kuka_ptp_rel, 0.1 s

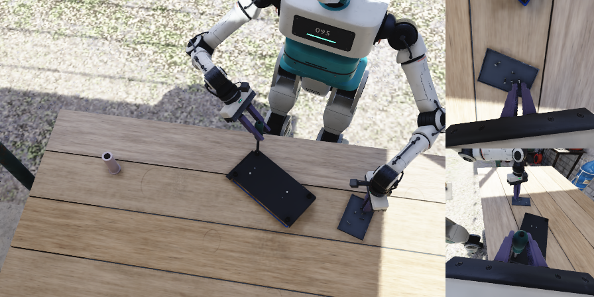R joints 41 37 -28 112 84 -85 -29, 458 -76 235, 13 71 -70, 98 -18 0, 31. L joints 36 42 -33 87 51 -100 139, 486 343 30, 0 1 -100, -89 -45 -1, 10. Torso joints 369. Base. Camera 1207 166 1661, -40 -22 -89, -41 91 -4

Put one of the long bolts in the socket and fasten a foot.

R: PTP_REL {A1 -0.08, A2 0.03, A3 0.00, A4 -0.01, A5 -0.02, A6 0.05, A7 -0.07}
R: GRIP(20.6)
L: GRIP(9.8)
